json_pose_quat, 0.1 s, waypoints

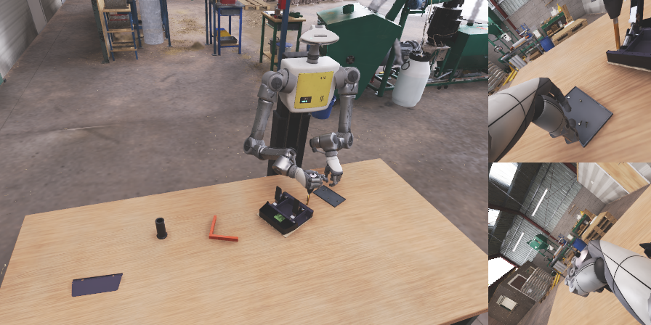R 690 -171 985, 34 94 1, 94 -34 2, 0, tips 22 61 116, 21 38 76, 6 37 76, -10 33 69. L 538 -47 815, 1 -8 -100, -99 -13 0, 7, tips 17 -34 122, 19 -67 123, 7 -47 80, -11 -43 71. Base. Camera 1684 -879 1892, -78 24 -58, 27 96 4
{"right": {"position": [0.690, -0.171, 0.985], "rotation": [0.405, -0.570, -0.409, -0.586], "gripper": 0.000, "thumb": [0.022, 0.061, 0.116], "index": [0.021, 0.038, 0.076], "middle": [0.006, 0.037, 0.076], "ring": [-0.010, 0.033, 0.069]}, "left": {"position": [0.538, -0.047, 0.815], "rotation": [0.027, 0.752, -0.657, 0.032], "gripper": 0.007, "thumb": [0.017, -0.034, 0.122], "index": [0.019, -0.067, 0.123], "middle": [0.007, -0.047, 0.080], "ring": [-0.011, -0.043, 0.071]}, "base": [0.000, 0.000, 0.000]}

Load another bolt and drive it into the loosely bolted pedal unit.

{"right": {"position": [0.691, -0.175, 0.981], "rotation": [0.402, -0.569, -0.413, -0.587], "thumb": [0.023, 0.069, 0.112], "index": [0.021, 0.047, 0.061], "middle": [0.007, 0.046, 0.063], "ring": [-0.012, 0.044, 0.059]}, "left": {"position": [0.538, -0.048, 0.815], "rotation": [0.025, 0.750, -0.660, 0.033], "thumb": [0.017, -0.035, 0.122], "middle": [0.007, -0.046, 0.080]}}
